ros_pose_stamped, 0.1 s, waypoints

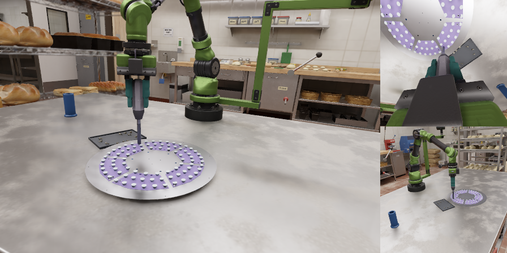R 435 -39 134, 0 0 -100, 48 -88 0, 30. Camera 933 319 263, -88 -36 -30, -39 92 5
pose: {position: {x: 0.4354, y: -0.0391, z: 0.1341}, orientation: {x: -0.968, y: -0.249, z: 0.002, w: 0.001}}
gripper: {position: 0.0304}

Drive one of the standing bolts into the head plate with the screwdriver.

pose: {position: {x: 0.4354, y: -0.0392, z: 0.1291}, orientation: {x: -0.968, y: -0.252, z: 0.002, w: 0.003}}
gripper: {position: 0.0002}
